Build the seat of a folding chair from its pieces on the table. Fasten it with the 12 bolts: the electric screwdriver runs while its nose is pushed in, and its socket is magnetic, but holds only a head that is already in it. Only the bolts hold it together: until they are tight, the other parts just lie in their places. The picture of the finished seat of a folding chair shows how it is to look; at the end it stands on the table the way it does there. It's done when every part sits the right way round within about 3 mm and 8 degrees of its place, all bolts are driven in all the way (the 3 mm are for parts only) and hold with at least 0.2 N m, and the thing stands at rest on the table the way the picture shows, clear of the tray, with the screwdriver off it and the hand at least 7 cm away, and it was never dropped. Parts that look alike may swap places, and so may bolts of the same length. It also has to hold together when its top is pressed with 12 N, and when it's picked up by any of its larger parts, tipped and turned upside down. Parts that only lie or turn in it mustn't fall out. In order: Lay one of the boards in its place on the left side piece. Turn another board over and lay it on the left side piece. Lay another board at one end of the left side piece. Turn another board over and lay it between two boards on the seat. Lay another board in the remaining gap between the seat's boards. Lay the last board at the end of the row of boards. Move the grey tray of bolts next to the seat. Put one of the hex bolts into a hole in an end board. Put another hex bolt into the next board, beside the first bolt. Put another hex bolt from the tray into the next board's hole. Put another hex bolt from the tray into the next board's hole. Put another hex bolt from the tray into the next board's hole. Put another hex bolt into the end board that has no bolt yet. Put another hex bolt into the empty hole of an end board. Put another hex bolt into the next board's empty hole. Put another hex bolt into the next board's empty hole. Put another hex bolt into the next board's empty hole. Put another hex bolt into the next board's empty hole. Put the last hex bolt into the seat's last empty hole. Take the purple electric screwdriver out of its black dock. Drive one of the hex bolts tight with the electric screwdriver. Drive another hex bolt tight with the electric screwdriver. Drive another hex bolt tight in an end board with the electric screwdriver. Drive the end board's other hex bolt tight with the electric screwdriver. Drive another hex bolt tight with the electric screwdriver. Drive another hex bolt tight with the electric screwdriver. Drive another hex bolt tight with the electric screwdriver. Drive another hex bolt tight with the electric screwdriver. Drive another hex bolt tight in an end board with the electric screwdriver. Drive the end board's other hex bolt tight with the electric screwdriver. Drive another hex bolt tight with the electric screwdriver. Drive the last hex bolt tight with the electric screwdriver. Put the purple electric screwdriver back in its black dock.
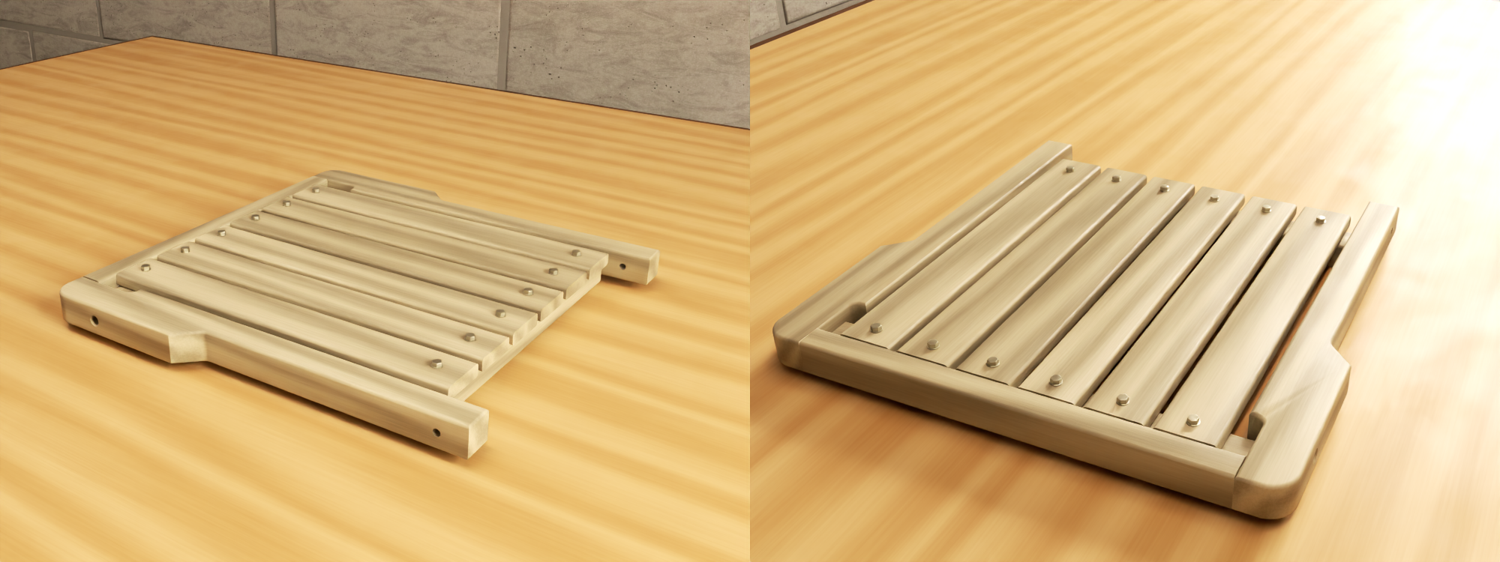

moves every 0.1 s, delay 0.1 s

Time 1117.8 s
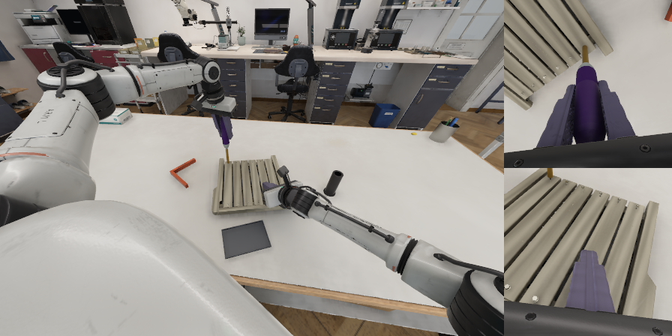C542 R513627364469557576593501537000e573563255 L473594404510597521408501540030e418528332 E538542

hold
hold
hold
hold
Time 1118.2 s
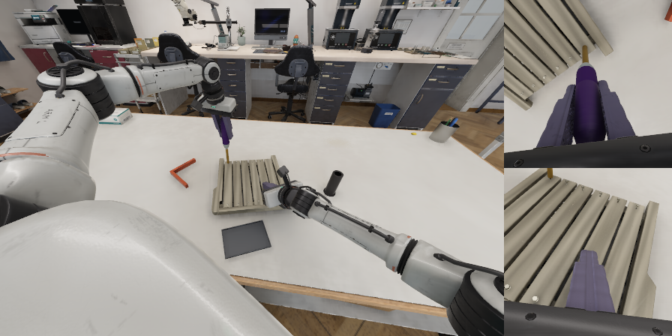C542 R513627364469557576593501537000e573564255 L473595403510597521408501540030e418528332 E538542

L500507501
hold
L500507500
hold
